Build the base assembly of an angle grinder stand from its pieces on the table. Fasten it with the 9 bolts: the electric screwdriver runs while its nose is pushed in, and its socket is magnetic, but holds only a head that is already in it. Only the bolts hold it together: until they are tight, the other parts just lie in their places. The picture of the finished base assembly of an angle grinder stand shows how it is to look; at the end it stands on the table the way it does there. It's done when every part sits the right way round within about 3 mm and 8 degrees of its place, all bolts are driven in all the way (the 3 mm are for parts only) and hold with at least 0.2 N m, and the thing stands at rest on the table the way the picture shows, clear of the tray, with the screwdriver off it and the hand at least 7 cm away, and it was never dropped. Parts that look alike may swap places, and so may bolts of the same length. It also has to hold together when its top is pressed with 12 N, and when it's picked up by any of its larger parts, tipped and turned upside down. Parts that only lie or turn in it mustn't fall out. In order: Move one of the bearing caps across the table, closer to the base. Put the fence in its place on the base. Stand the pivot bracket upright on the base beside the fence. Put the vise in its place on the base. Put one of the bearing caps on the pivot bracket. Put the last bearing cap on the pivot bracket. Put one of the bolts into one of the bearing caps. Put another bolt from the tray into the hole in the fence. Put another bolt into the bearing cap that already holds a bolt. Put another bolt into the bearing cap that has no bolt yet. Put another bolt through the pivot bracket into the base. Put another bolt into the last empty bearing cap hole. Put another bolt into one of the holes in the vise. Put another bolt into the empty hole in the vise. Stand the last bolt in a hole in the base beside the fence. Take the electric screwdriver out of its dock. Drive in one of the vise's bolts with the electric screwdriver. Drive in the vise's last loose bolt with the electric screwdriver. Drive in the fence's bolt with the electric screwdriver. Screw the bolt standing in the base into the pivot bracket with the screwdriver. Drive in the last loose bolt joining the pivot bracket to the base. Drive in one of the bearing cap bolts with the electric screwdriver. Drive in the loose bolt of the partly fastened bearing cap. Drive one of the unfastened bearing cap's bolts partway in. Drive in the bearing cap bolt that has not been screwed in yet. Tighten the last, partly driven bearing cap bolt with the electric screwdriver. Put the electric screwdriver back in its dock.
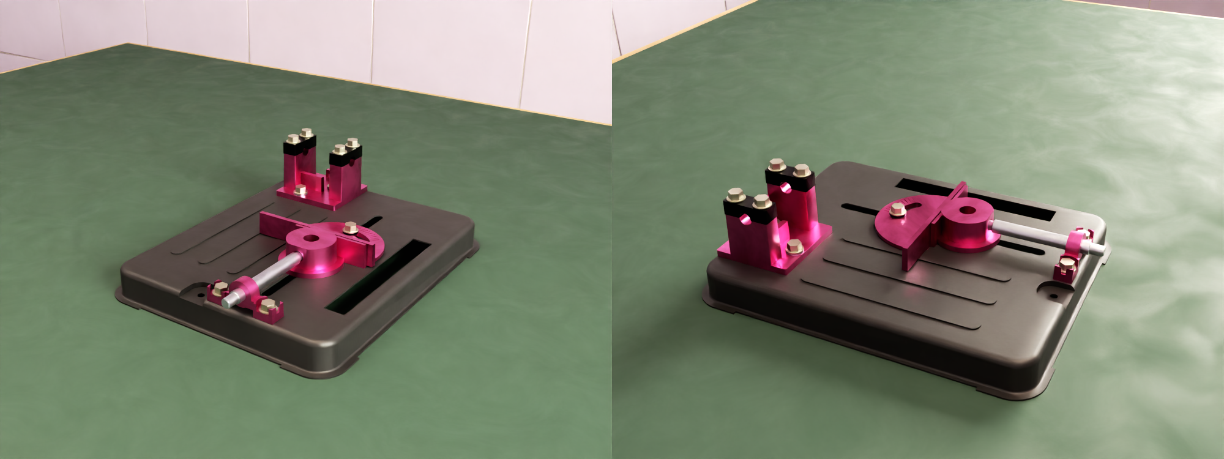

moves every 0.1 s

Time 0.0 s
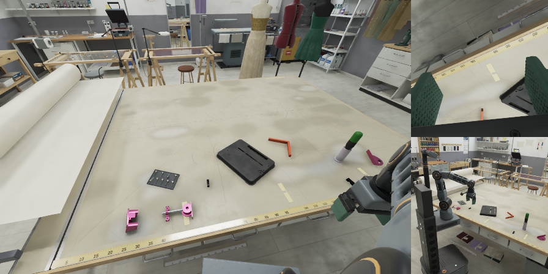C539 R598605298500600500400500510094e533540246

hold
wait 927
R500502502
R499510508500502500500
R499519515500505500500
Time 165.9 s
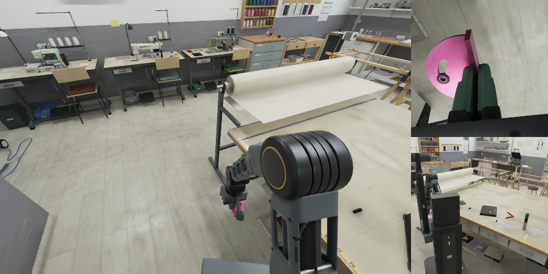C539 R529668339498600497403498476003e536548292

R506499501 B529497412
B529497412
R502500500 B529497410
R502500500500501500500 B530497411
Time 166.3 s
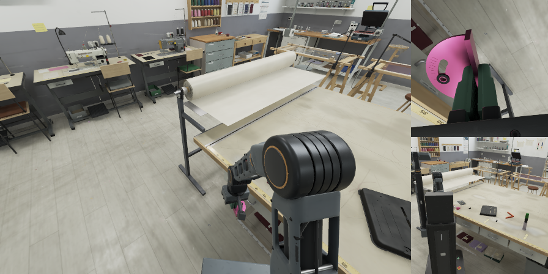C539 R530668339498600497403497477003e537548292

B530497411
R499500500500500500500 B529497414
B528497415
R498500500500499500500 B527497418
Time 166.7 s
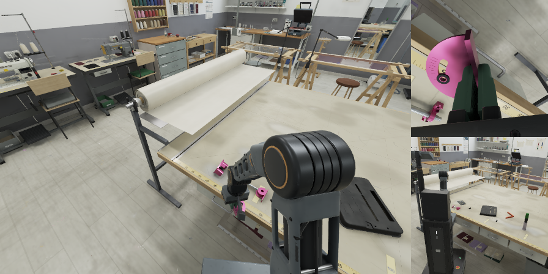C539 R530668339498600497403497478003e539548293

R497499499 B527497420
R496499499500499500500 B526497425
R495499499500498500500 B525497428
R495500499500498500500 B523498432
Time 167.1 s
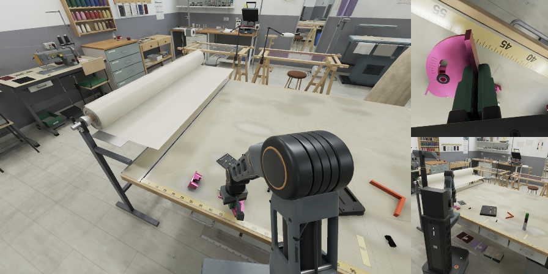C539 R528668339498600497403497475003e537548292

R494500499500498500500 B521498438
R493500498500498500500 B520498441
R494500499500498500500 B518498444
R494500499500498500500 B516498451
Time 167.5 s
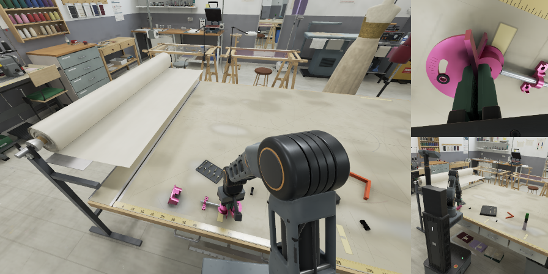C539 R526668338498600497404497473003e536548292

R492499498501498500500 B514498458
R491499498500497500500 B512498465
R491499498500497500500 B510499471
R490500497500497500500 B507499477
